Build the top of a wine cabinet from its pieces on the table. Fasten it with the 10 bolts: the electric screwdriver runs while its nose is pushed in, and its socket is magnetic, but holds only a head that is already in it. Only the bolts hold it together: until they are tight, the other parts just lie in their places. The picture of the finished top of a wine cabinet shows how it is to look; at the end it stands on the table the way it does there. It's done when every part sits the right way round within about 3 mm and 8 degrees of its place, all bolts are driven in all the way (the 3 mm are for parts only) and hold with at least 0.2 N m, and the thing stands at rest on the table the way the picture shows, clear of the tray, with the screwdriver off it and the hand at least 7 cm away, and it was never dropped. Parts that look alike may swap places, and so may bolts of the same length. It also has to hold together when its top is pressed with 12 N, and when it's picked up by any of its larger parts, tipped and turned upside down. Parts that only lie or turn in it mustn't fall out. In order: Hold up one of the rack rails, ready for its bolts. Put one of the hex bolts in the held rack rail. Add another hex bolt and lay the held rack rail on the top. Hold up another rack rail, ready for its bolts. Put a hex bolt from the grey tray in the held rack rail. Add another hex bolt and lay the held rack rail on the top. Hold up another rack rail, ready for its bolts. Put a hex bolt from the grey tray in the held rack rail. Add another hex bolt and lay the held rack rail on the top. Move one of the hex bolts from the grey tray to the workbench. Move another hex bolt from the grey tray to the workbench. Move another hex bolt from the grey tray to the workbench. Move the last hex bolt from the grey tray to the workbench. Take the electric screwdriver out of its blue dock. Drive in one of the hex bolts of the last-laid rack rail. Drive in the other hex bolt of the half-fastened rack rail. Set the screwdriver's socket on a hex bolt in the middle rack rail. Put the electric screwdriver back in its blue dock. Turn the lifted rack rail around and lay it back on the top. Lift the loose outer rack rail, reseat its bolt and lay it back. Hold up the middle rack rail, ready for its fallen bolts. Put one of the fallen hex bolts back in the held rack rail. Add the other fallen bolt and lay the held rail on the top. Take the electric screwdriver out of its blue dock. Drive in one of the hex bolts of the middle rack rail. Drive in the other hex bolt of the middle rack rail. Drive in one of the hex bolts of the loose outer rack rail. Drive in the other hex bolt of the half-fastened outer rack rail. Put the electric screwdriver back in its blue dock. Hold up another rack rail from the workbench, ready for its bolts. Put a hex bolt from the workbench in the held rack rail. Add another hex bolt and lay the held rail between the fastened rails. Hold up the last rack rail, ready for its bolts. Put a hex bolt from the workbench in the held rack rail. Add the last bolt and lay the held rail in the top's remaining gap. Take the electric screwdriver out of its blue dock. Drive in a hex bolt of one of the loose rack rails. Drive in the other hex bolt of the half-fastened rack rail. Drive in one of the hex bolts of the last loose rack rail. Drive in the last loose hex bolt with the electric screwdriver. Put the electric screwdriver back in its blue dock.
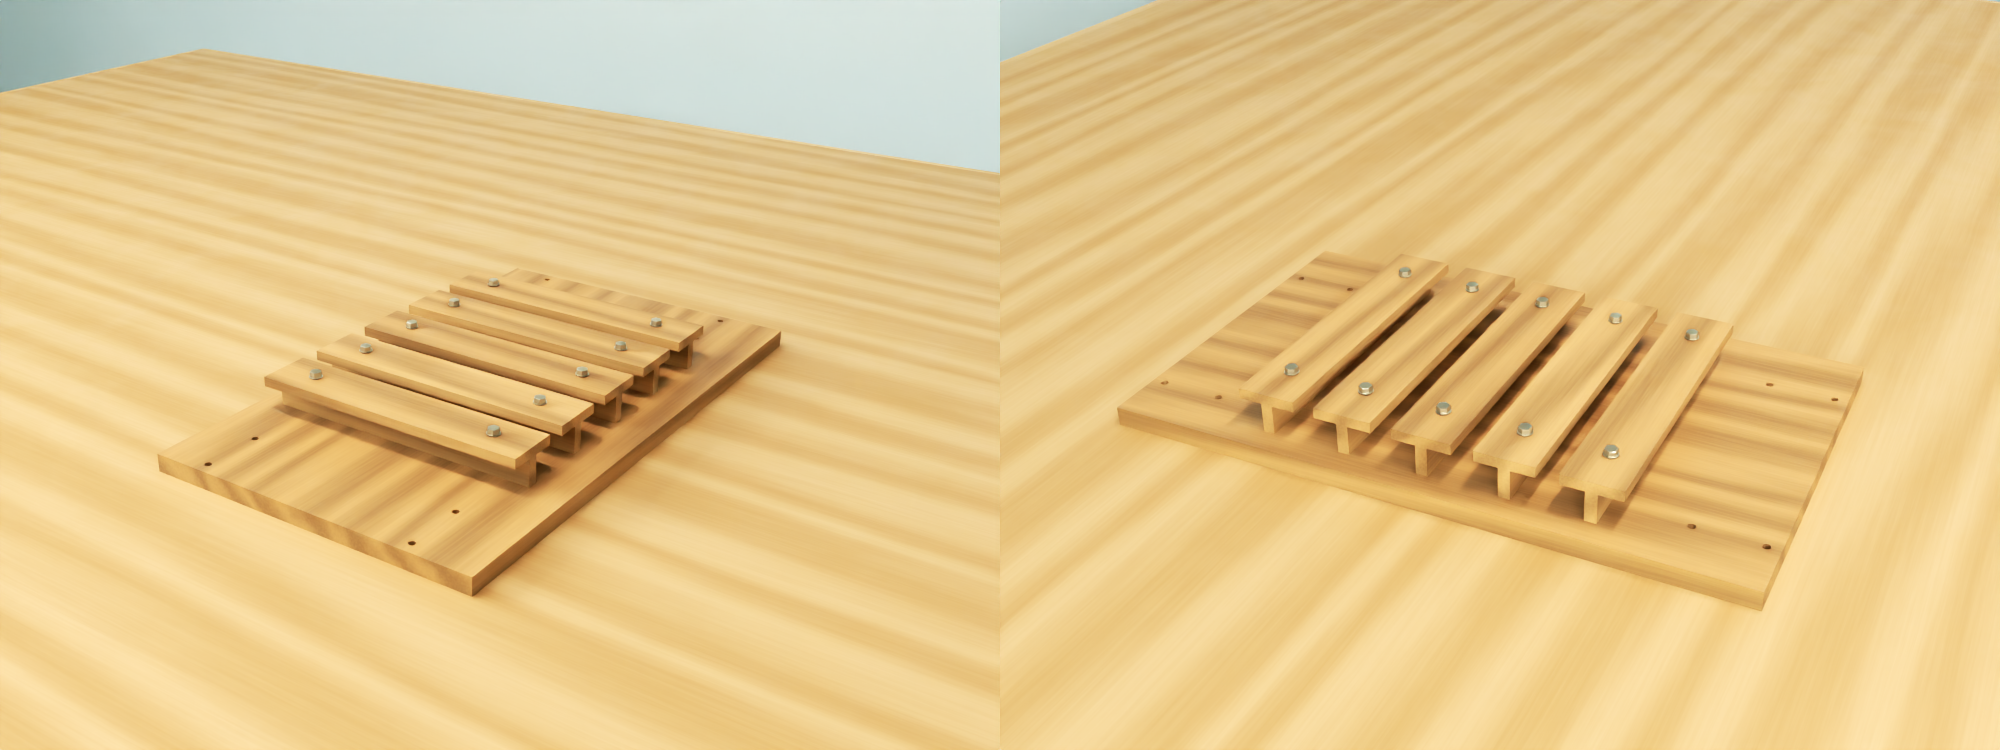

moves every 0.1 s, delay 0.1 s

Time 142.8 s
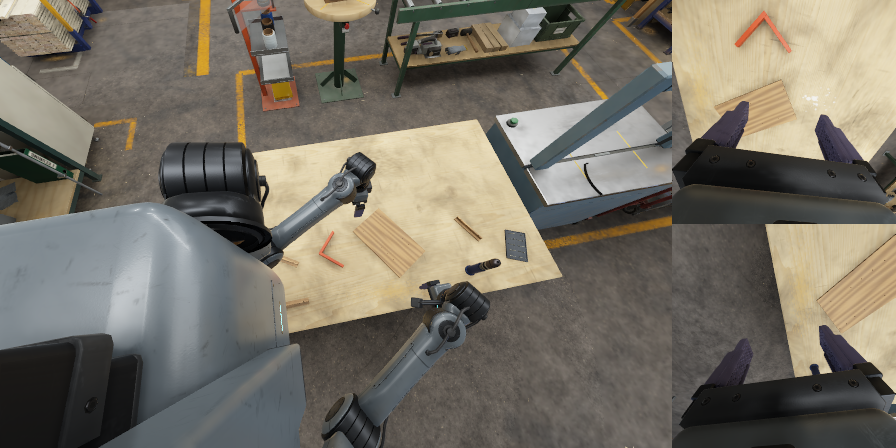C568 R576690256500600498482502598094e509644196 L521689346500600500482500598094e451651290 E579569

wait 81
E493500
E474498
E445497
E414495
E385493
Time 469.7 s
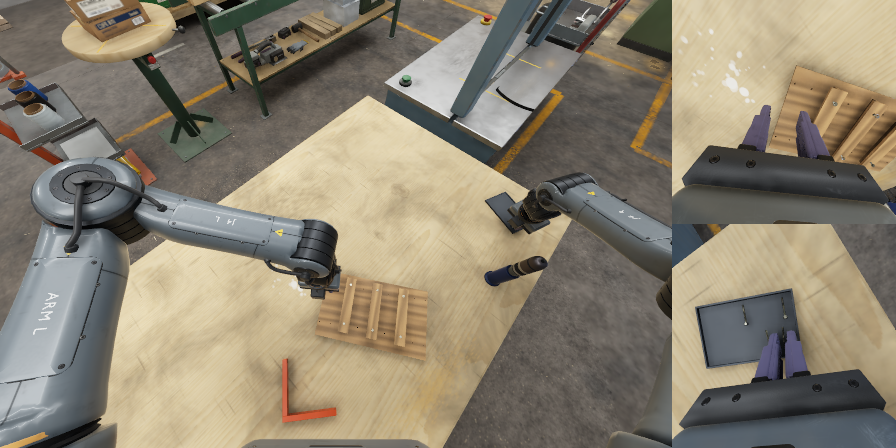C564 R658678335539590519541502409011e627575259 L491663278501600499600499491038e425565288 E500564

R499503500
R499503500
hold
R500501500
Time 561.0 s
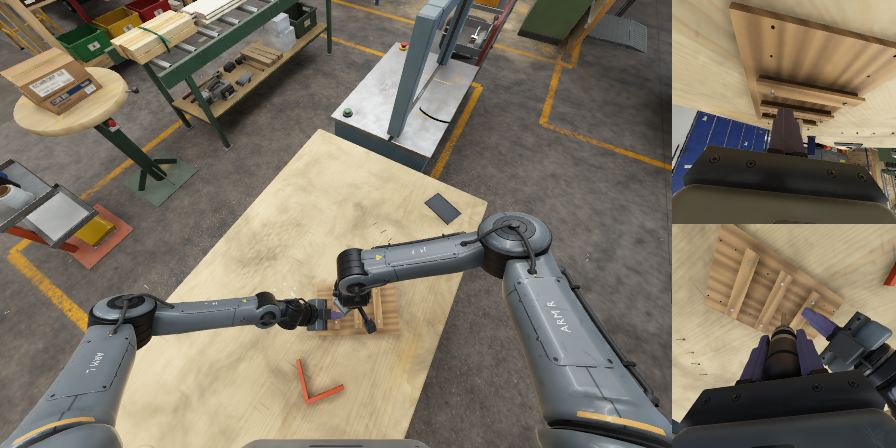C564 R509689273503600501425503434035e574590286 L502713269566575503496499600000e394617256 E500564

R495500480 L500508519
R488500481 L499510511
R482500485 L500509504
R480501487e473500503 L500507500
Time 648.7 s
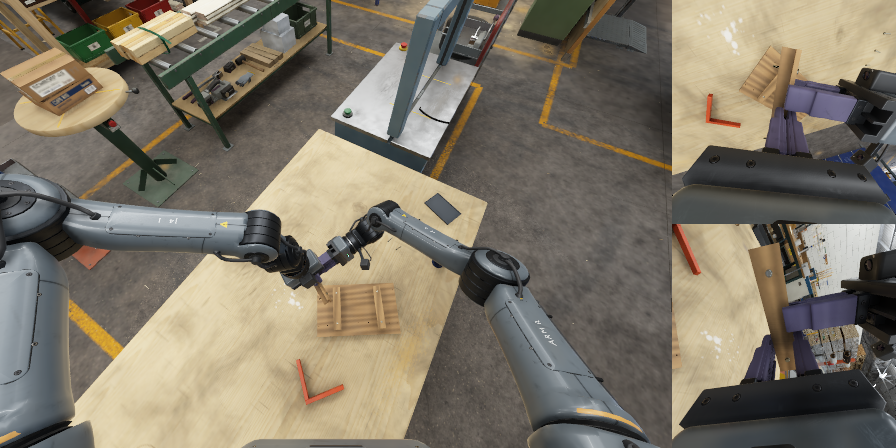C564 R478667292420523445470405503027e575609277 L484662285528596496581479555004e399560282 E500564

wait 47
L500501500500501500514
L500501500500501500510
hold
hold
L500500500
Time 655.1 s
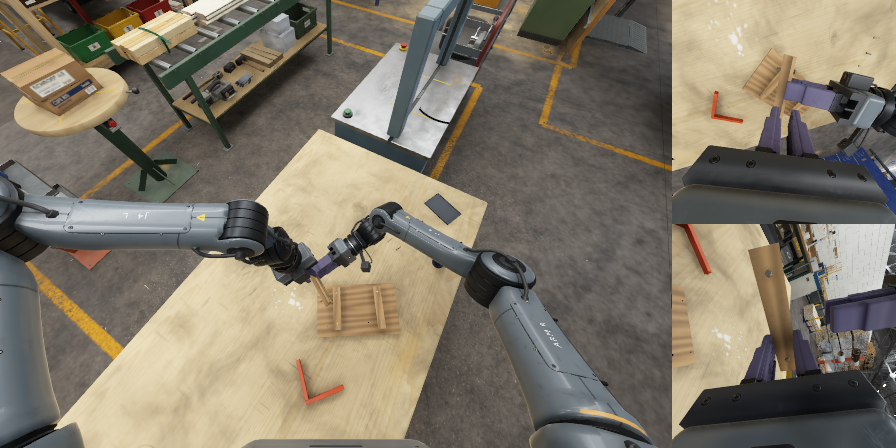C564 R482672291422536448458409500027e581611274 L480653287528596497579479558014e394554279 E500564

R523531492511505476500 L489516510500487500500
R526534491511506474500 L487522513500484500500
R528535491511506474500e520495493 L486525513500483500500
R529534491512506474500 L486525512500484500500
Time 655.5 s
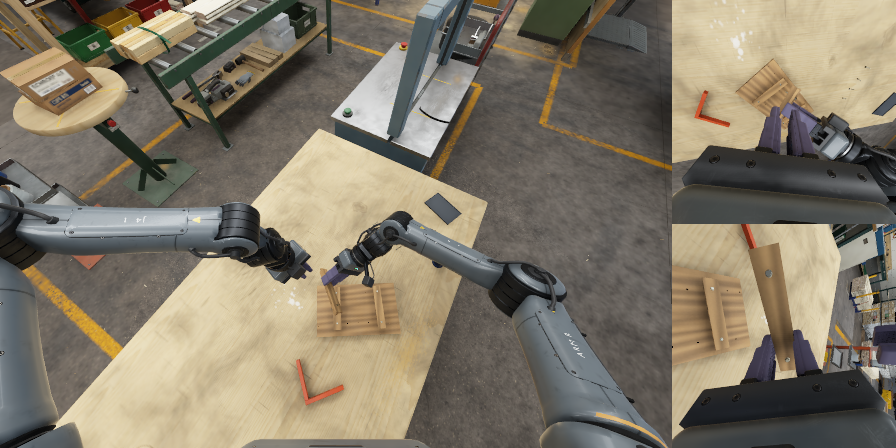C564 R493687287439570463427432491027e592610270 L475661292528596503564479574014e390559277 E500564

R529533493512506473500 L488521511500486500500
R529533491512506473500 L491517509500489500500
R530531491512506473500 L494511506501493500500
R530531490511506474500 L497505502501497500500
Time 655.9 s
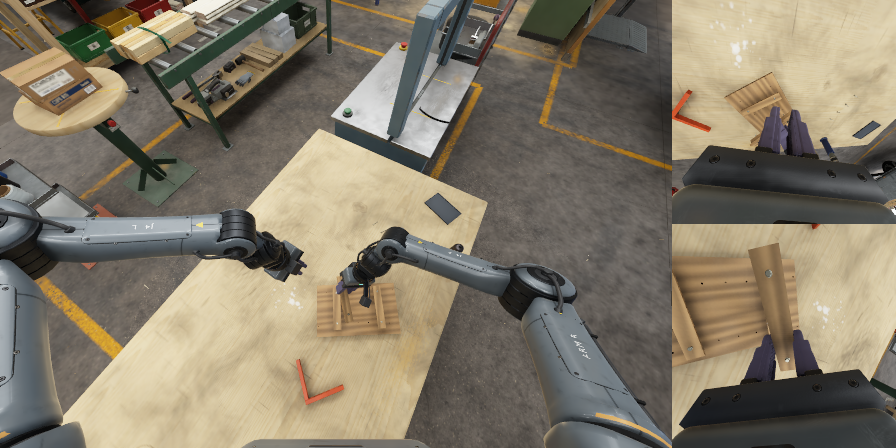C564 R507701284471594484406469490027e594610270 L471669296528596508550478584014e388565276 E500564

R527531492510506476500 L499501501500499500500
R522530493509505480500e480508504
R515527496507503486500
R509524498504501491500
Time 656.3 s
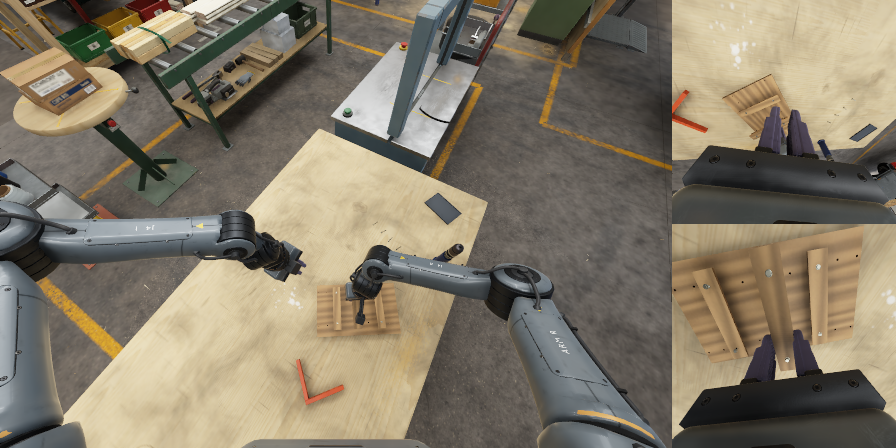C564 R517714281499600498400499495027e586614270 L471669296528596508550479584014e388565276 E500564

R504518498
R501512499
hold
R500501500
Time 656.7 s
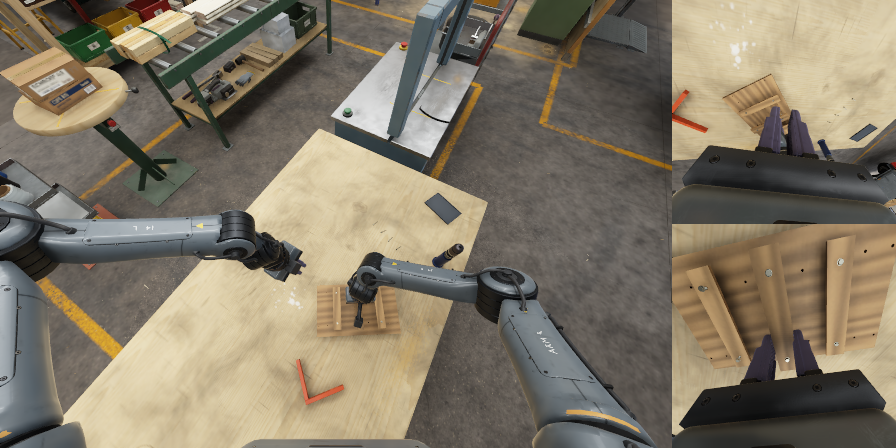C564 R519720281502600499400502495027e584616270 L471669296528596508550479584014e388565276 E500564

hold
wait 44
R500502501500501500500
R500506502
R500508501
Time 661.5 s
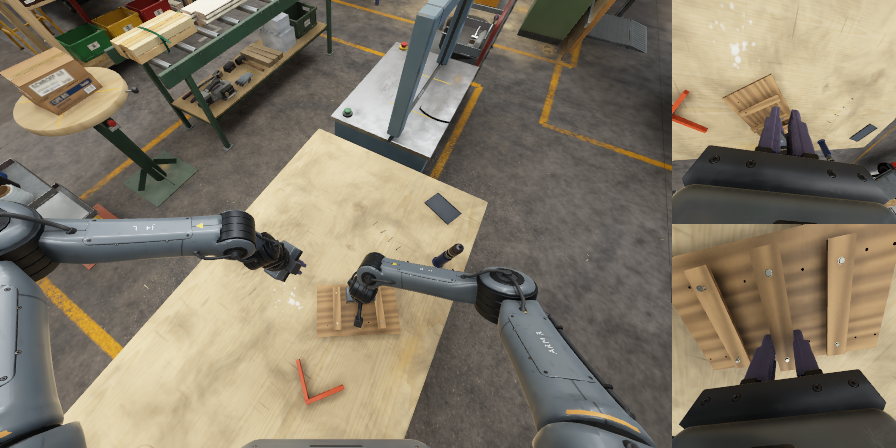C564 R519721281502600499400502496027e583617269 L471669296528596508550478584014e388565276 E500564

R499507500
R500506500
R500504500
R500503500
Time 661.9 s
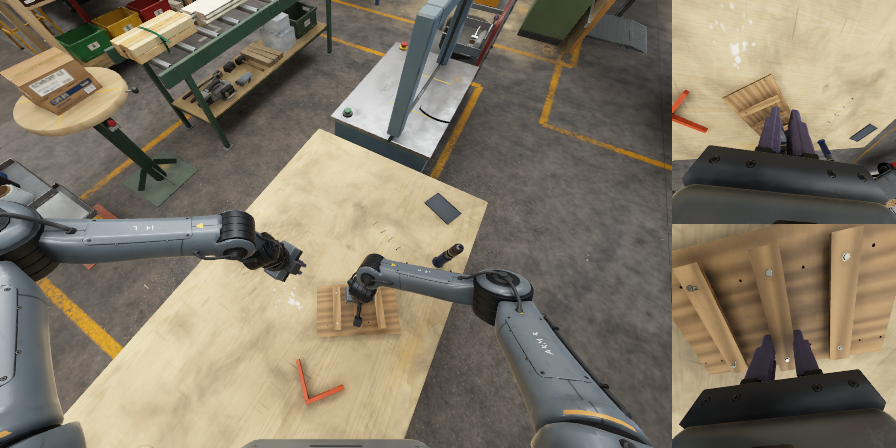C564 R518723281502600499400502495027e582618269 L471669296528596508550478584014e388565276 E500564

R500503500
hold
R500502500
hold
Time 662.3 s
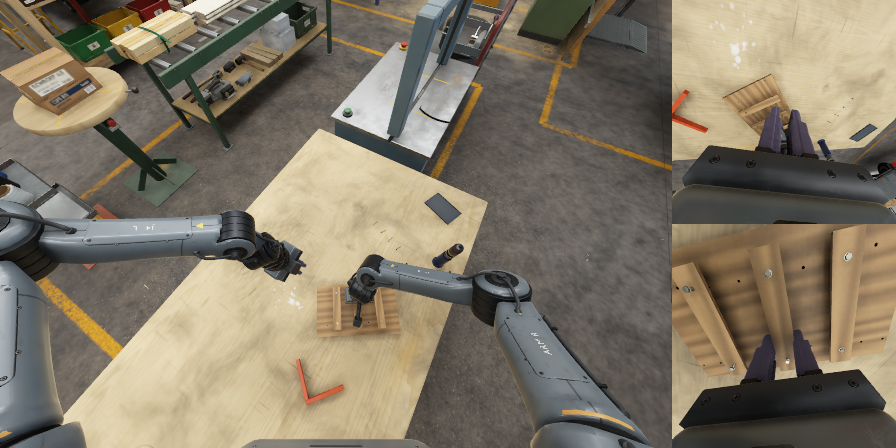C564 R518724281502600499400502496027e582618268 L471669296528596508550478584014e388565276 E500564

hold
hold
hold
hold
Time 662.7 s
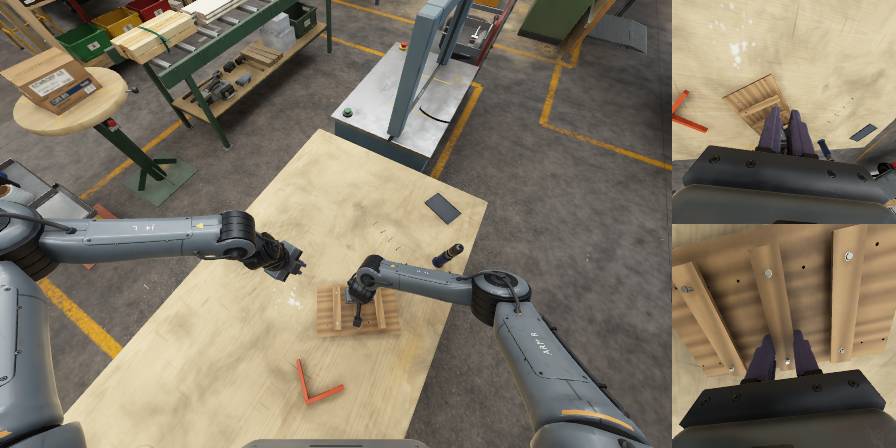C564 R518725281502600499400502496027e582618268 L471669296528596508550478584014e388565276 E500564

hold
hold
hold
hold
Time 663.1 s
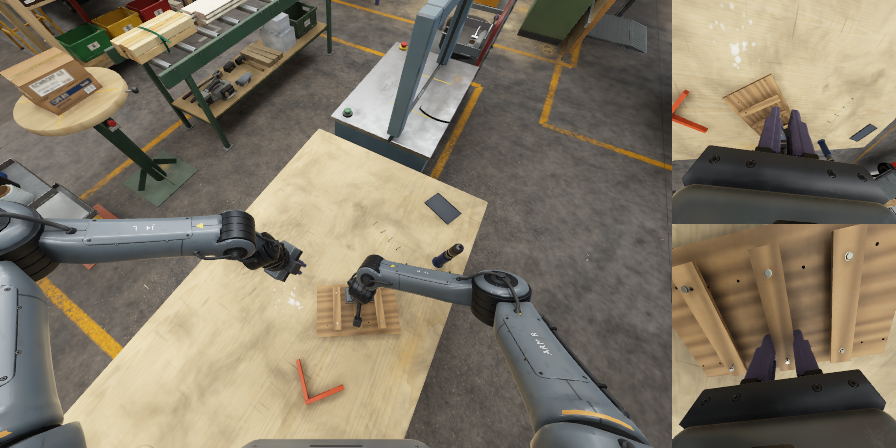C564 R518725281502600499400502496027e582618268 L471669296528596508550478584014e388565276 E500564

hold
hold
hold
hold
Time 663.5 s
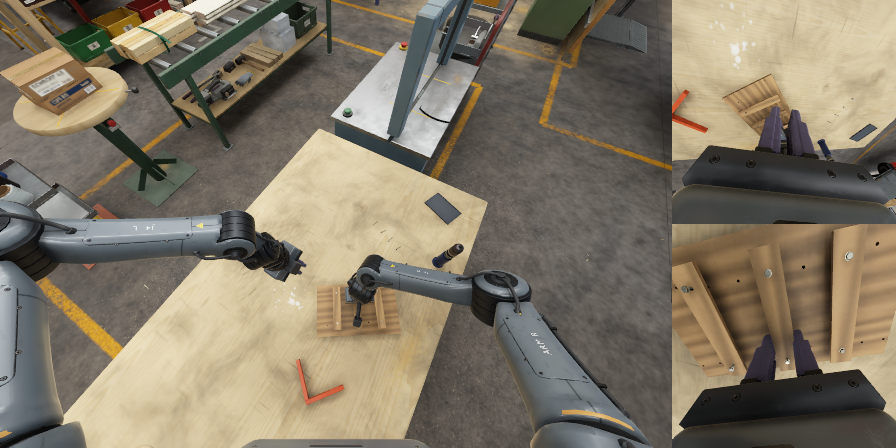C564 R518725281502600499400502496027e582618268 L471669296528596508550478584014e388565276 E500564

R501500500
R503500500
hold
R500500499
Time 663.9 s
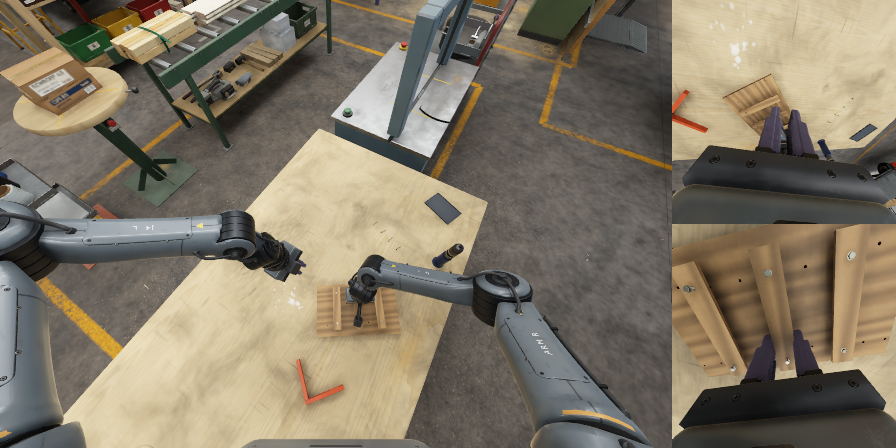C564 R519725281502600499400502496027e583618268 L471669296528596508550478584014e388565276 E500564

R498500499
R497500500
R499500502
R501499502
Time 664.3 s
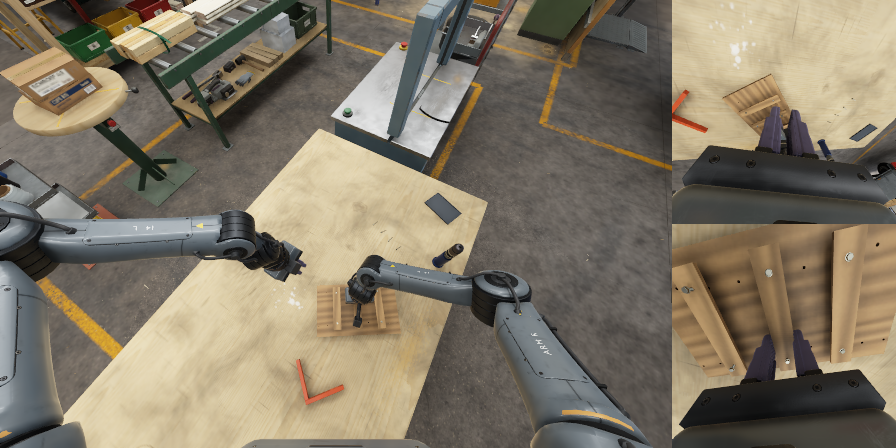C564 R518725281502600499400502496027e582618268 L471669296528596508550478584014e388565276 E500564

R502499501
R502500499
R500500498
hold
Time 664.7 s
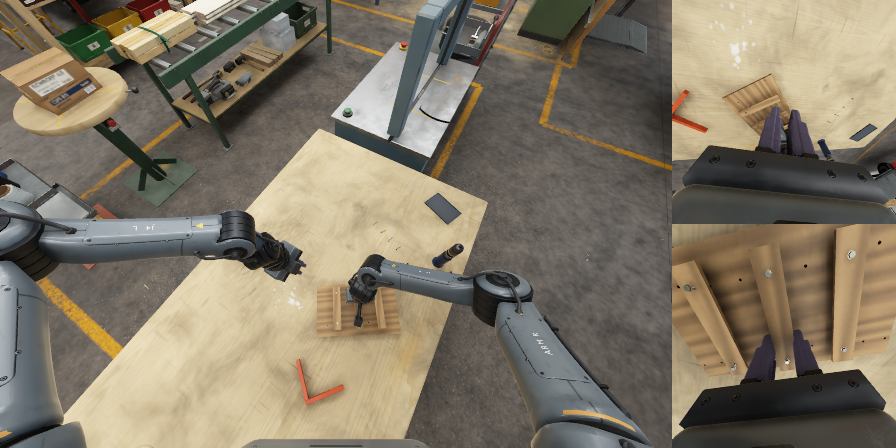C564 R519724281502600499400502496027e583618268 L471669296528596508550478584014e388565276 E500564

R498500500
R499500502
hold
R502500501
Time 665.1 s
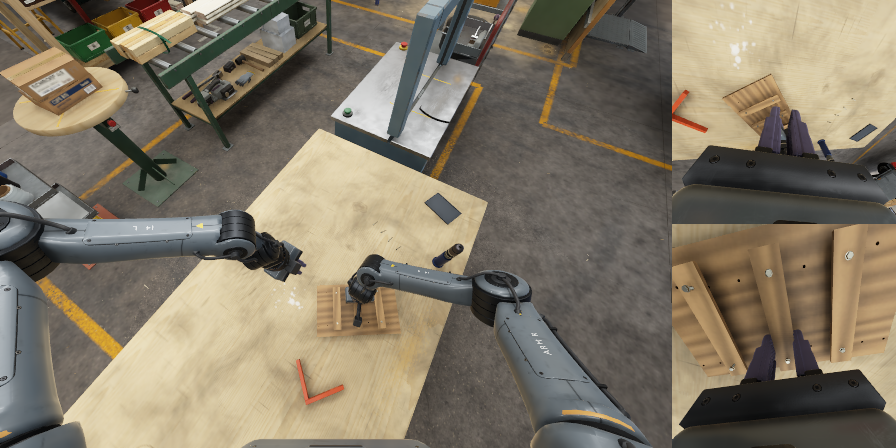C564 R519724282502600499400502496027e582618268 L471669296528596508550478584014e388565276 E500564

R502500500
R501500499
R500501499
R499501499
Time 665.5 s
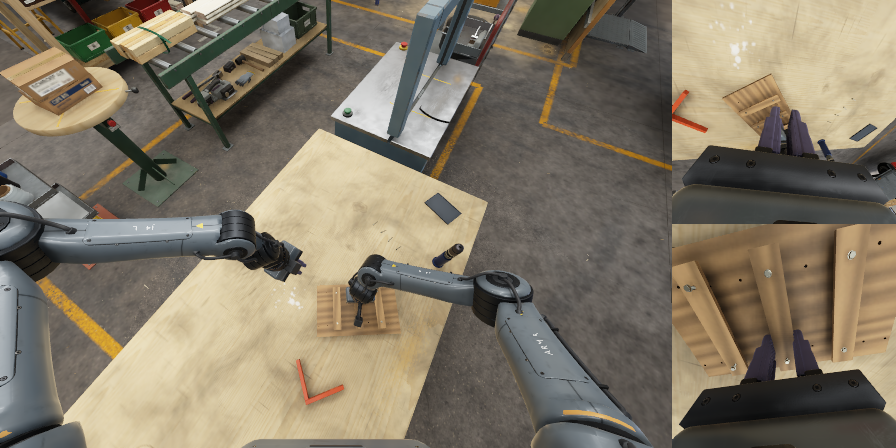C564 R519725281502600499400502496027e583618268 L471669296528596508550478584014e388565276 E500564

R499501500
hold
R500501500
R500501500
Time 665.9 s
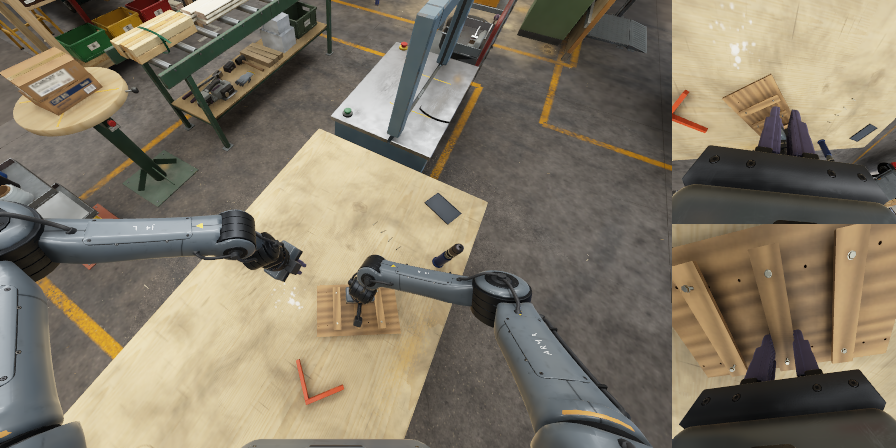C564 R519725281502600499400502496027e582618268 L471669296528596508550478584014e388565276 E500564

R500501500
hold
hold
hold
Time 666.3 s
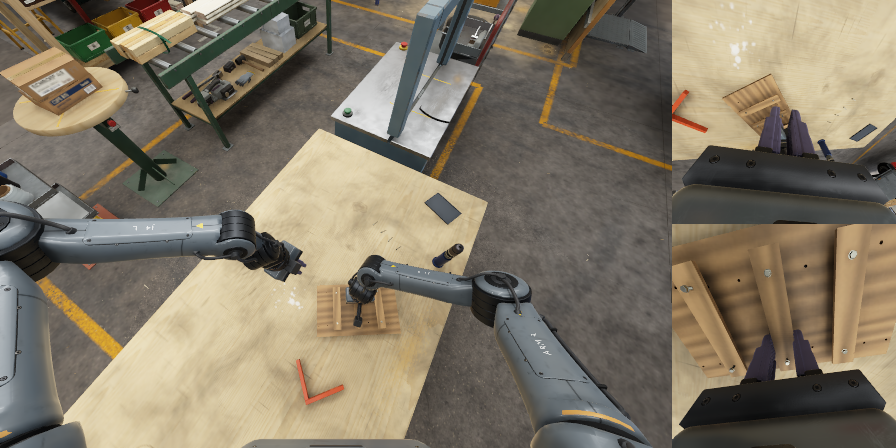C564 R519725281502600499400502496027e582618268 L471669296528596508550478584014e388565276 E500564

hold
hold
hold
hold
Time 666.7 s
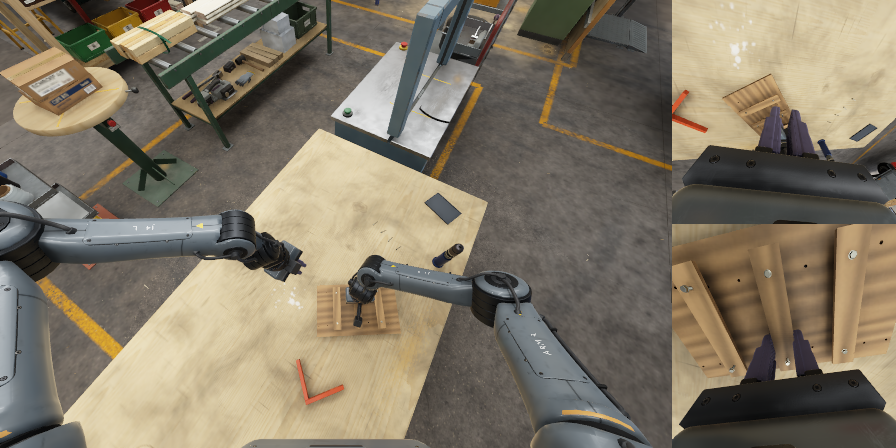C564 R519725281502600499400502496027e582618268 L471669296528596508550478584014e388565276 E500564

hold
hold
hold
hold
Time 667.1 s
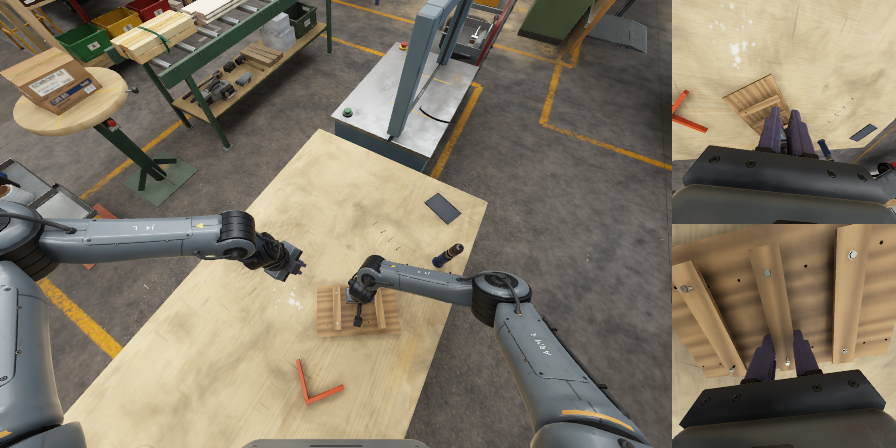C564 R519725281502600499400502496027e582618268 L471669296528596508550478584014e388565276 E500564

hold
R500500500500500500515
R500500500500500500510
hold
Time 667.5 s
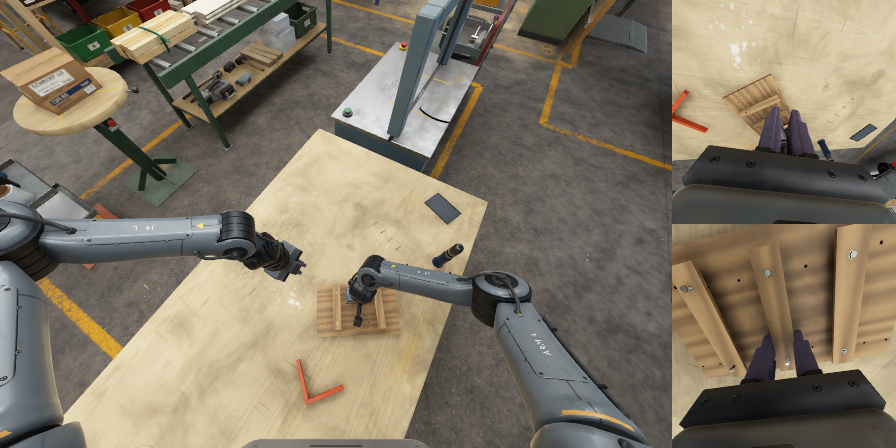C564 R519725281502600499400502496027e582618268 L471669296528596508550478584014e388565276 E500564

hold
hold
hold
hold
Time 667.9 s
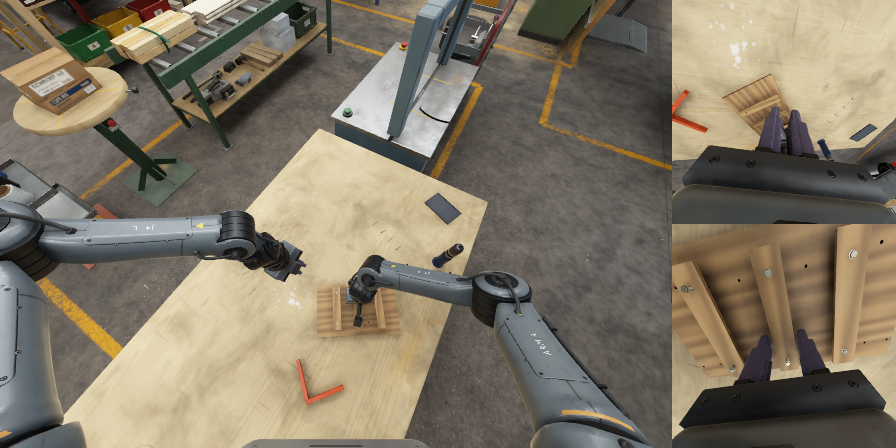C564 R519725281502600499400502496037e582618268 L471669296528596508550478584014e388565276 E500564

hold
hold
R500499500
R500497500
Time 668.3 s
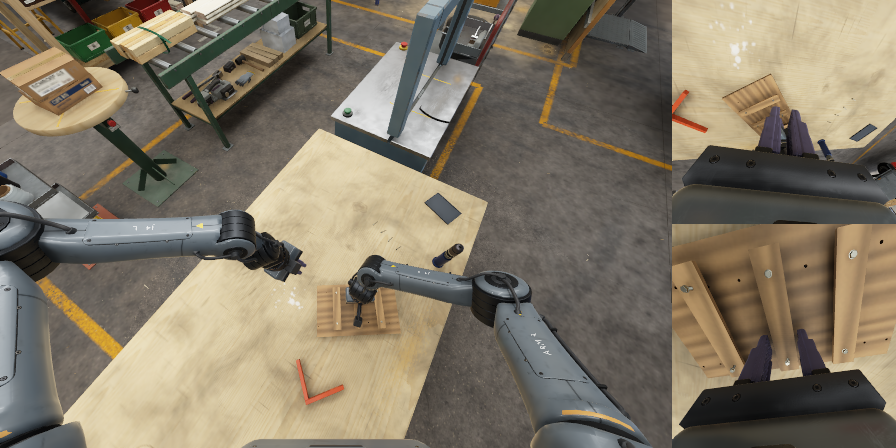C564 R519725281502600499400502496037e582618268 L471669296528596508550478584014e388565276 E500564

R500495500
R500491500e502494504
R500485500
R503482500500500500504 L500500500
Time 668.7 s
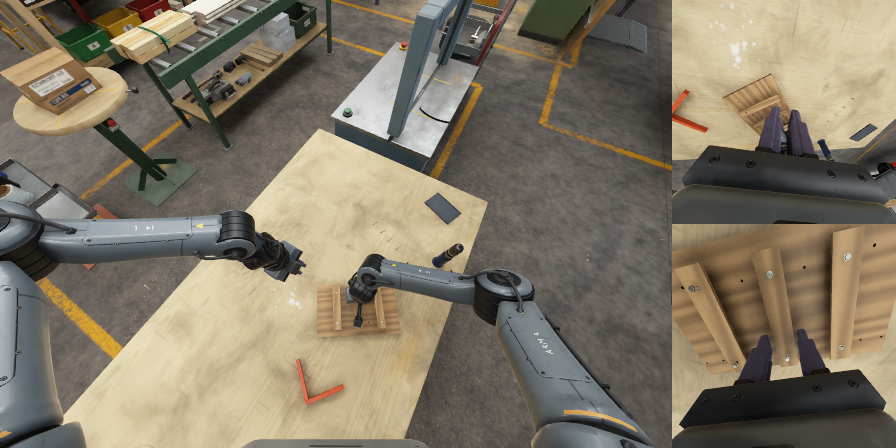C564 R519721282502600499400502496037e584616269 L471669296528596508550478584014e388565276 E500564

R509482498
R516486497
R524492495500499500500
R530498493
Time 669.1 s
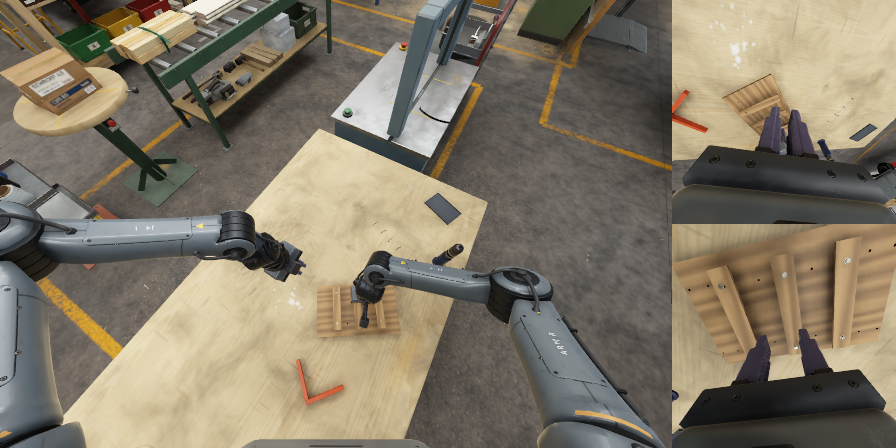C564 R526715280502600500400502495041e592613268 L471669296528596508550478584014e388565276 E500564

R532502492499498500500e526492491
R529504493
R521506496500499500500
R514509496
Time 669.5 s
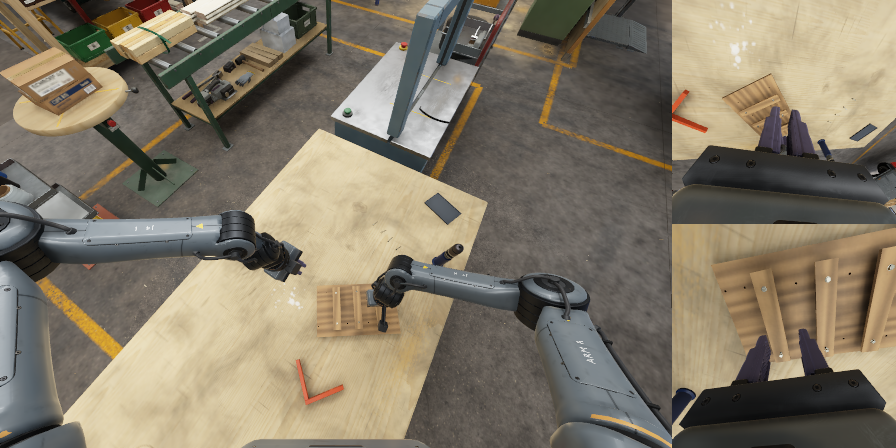C564 R538716278502600499400502493041e602611264 L471669296528596508550478584014e388565276 E500564

R506509498
R502505500
R500502501
hold
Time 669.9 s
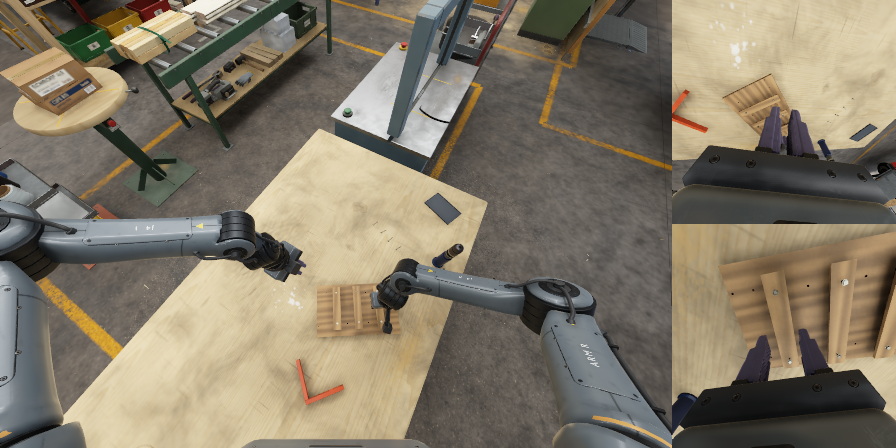C564 R540719277502600499400502493041e603611263 L471669296528596508550478584014e388565276 E500564

hold
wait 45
R499503500
R499506500
R499508499
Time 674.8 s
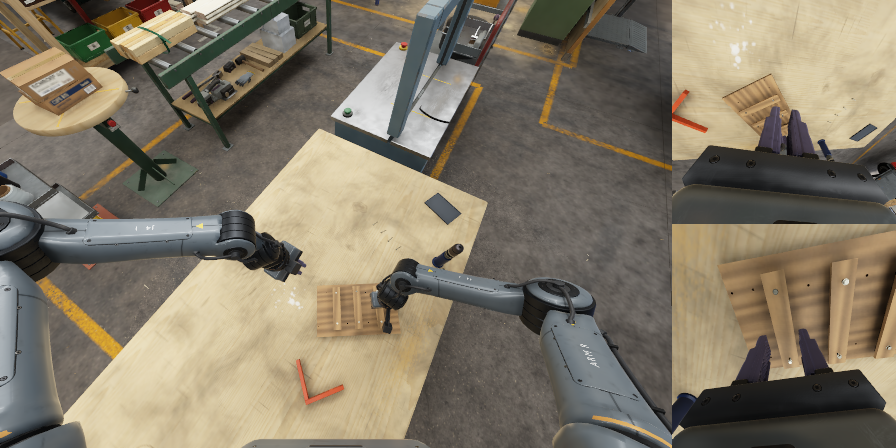C564 R539720277502600499400502493041e602612263 L471669296528596508550478584014e388565276 E500564

R499509499
R500509500
R500507500
R500505500
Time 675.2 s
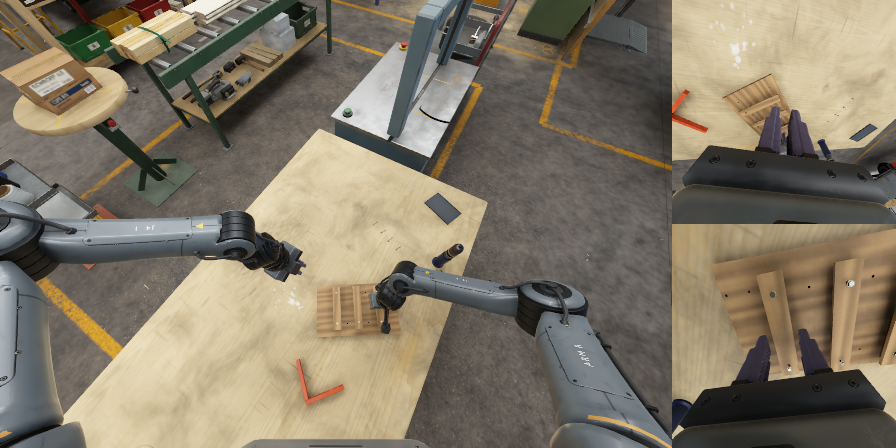C564 R539724277502600499400502493041e601614262 L471669296528596508550479584014e388565276 E500564

R500505500
hold
hold
hold
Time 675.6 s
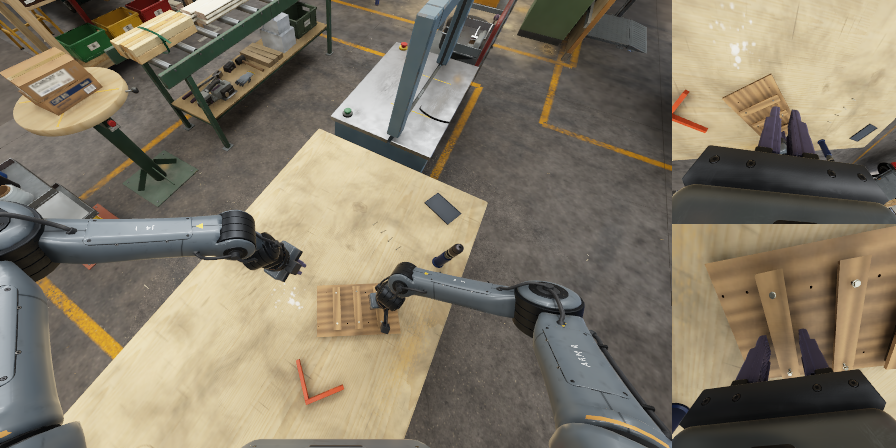C564 R539725277502600499400502493041e600614262 L471669296528596508550478584014e388565276 E500564

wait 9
R500500500500499500497
R500500500500499500508
hold
hold
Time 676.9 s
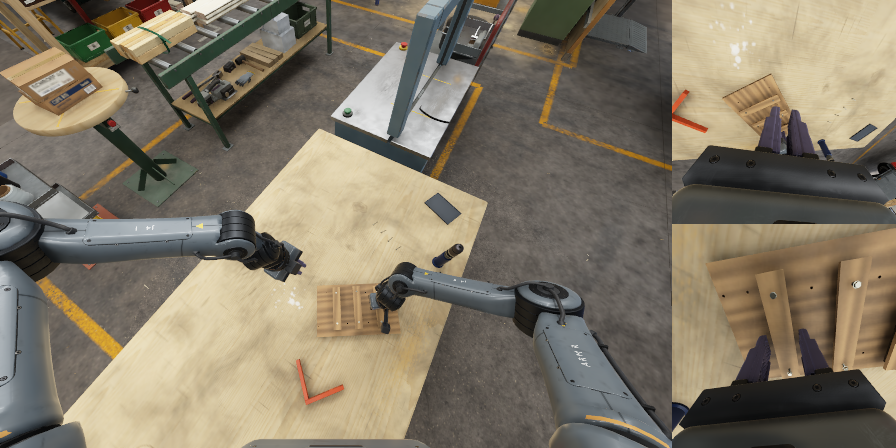C564 R539725277502600499400502492039e600614262 L471669296528596508550478584014e388565276 E500564

R500500500500501500497
hold
hold
R500500500500499500508
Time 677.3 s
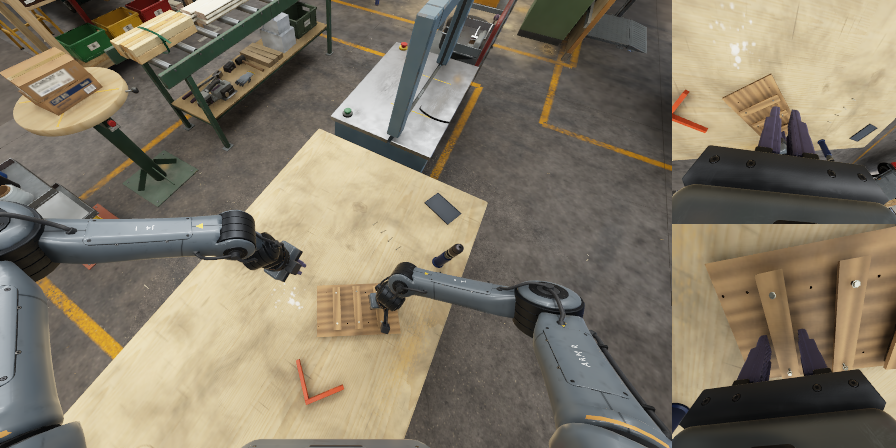C564 R539725277502600499400502493039e600614262 L471669296528596508550478584014e388565276 E500564

hold
R500500500500500500497
hold
hold
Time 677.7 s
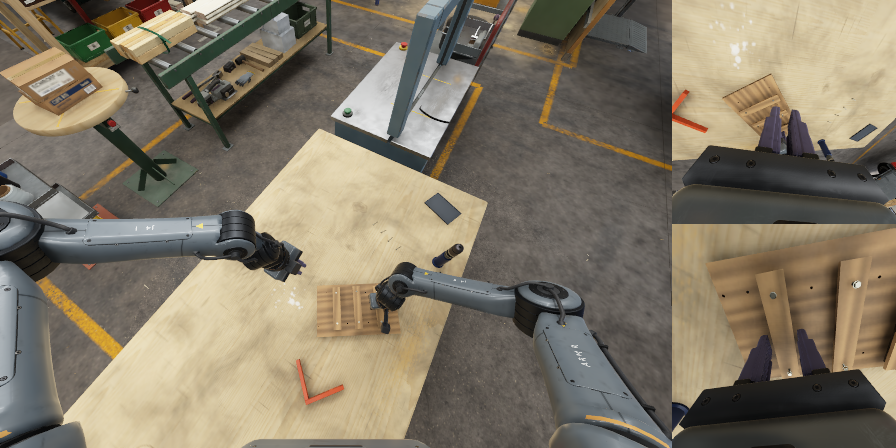C564 R539725277502600499400502492037e600614262 L471669296528596508550478584014e388565276 E500564

hold
R500500500500500500497
hold
R500500500500500500497
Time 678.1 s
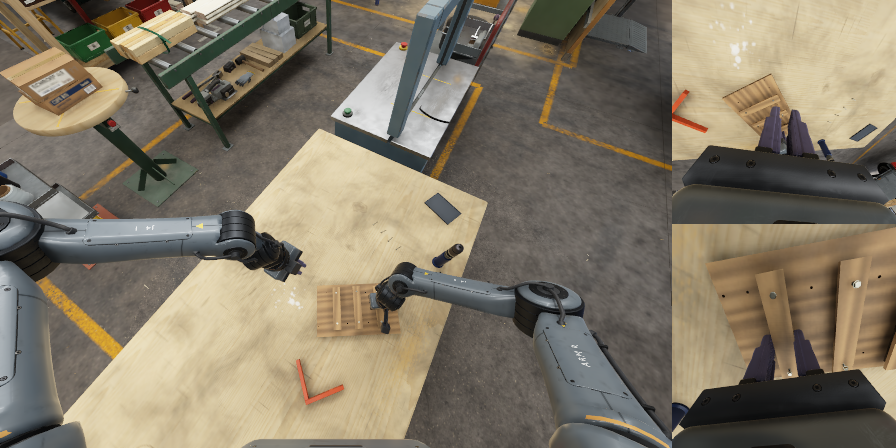C564 R539725277502600499400502492029e600614262 L471669296528596508550478584014e388565276 E500564

hold
hold
hold
hold
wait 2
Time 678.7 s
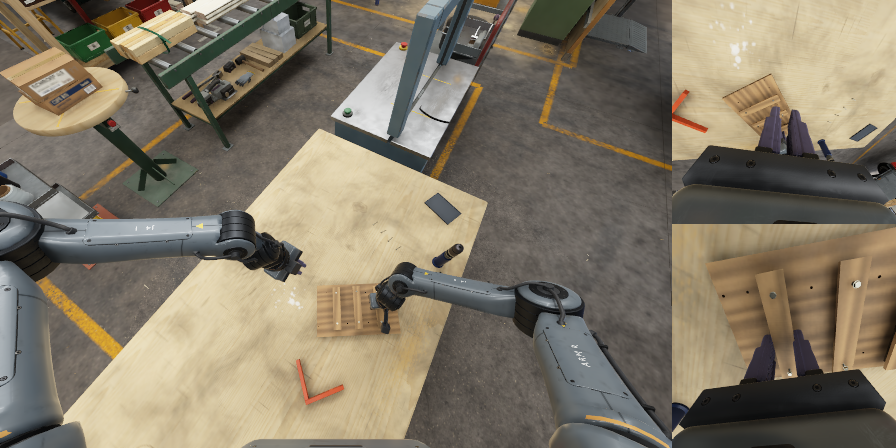C564 R539725277502600499400502492028e600614262 L471669296528596508550478584014e388565276 E500564

hold
R500500500500500500490
R500500500500500500490
R500500500500500500490
R495503496500500499460
R500500500500500500460
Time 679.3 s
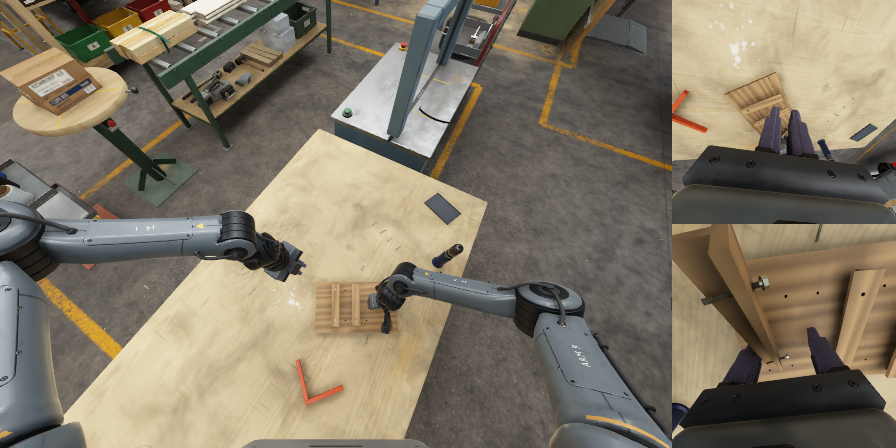C564 R539725276502600499400502492049e600614262 L470669296527596508550479584014e388565276 E500564

R503500502500500501460
R501500500500500500465
hold
R499500500
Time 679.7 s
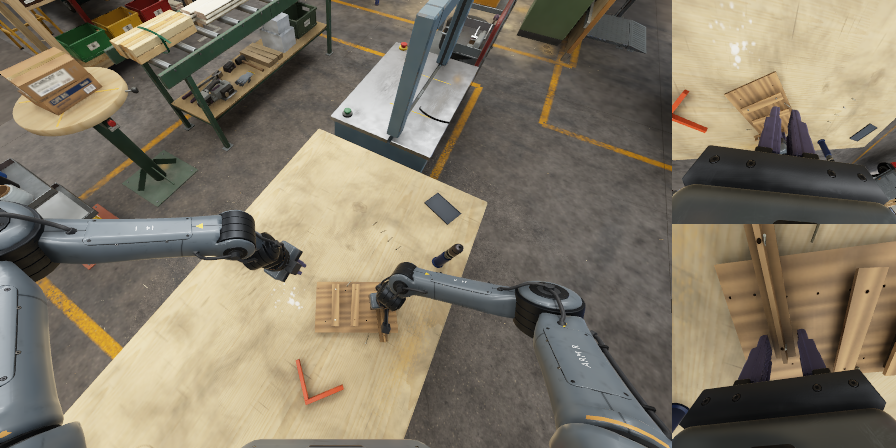C564 R539725277502600499400502492028e600614262 L471669296528596508550479584014e388565276 E500564

hold
hold
L500501500
hold
